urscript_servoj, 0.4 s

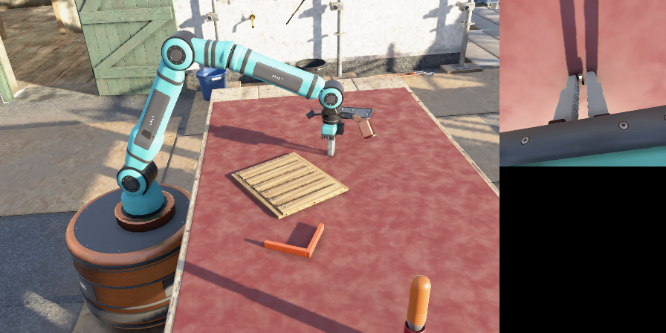R joints 11 23 89 1 68 11, 851 -153 13, 0 1 -100, 38 93 1, 12. Base. Camera 610 -1668 832, -4 87 -49, 100 0 -8
servoj([0.1959, 0.4082, 1.5502, 0.0211, 1.1791, 0.1885])
rq_move(228)
set_base([0.000, 0.000, 0.0000])

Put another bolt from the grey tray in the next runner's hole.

servoj([0.1879, 0.3916, 1.5752, -0.0017, 1.1671, 0.1624])
set_base([0.000, 0.000, 0.0001])
